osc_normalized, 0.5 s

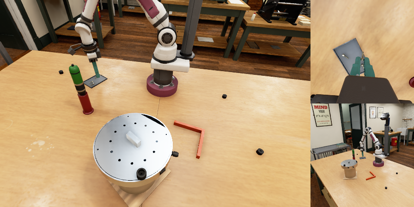R 31 -347 58, -4 3 -100, 86 51 -2, 8. Camera 715 33 552, -72 -6 -69, -13 99 5

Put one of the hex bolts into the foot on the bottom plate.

[0.150, 0.129, 0.172, 0.074, 0.063, 0.551, 1.00]
